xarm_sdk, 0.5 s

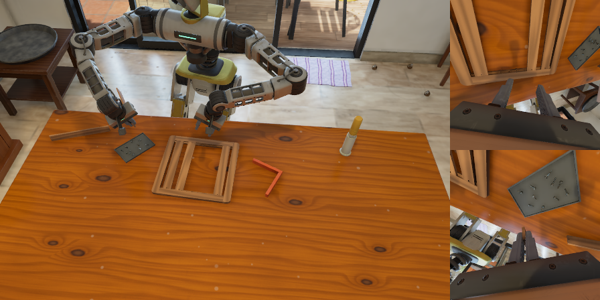R 411 -149 109, -47 2 -88, 66 -67 -36, 5. L 362 156 120, -9 -34 -93, -1 -94 35, 48. Base. Camera 1267 555 1171, -61 -21 -77, -32 95 0
right.set_servo_cartesian([410.9, -148.9, 108.6, -158.0, 17.4, 51.4])
right.set_gripper_position(41)
left.set_servo_cartesian([362.4, 155.9, 120.1, 159.6, 4.6, -2.2])
left.set_gripper_position(373)
base.move(0.0, 0.0, 0.0)

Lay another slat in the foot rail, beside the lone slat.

right.set_servo_cartesian([463.1, -51.6, 111.4, -144.3, 15.3, 23.1])
right.set_gripper_position(2)
left.set_servo_cartesian([350.0, 131.0, 133.7, 146.0, 3.0, -9.5])
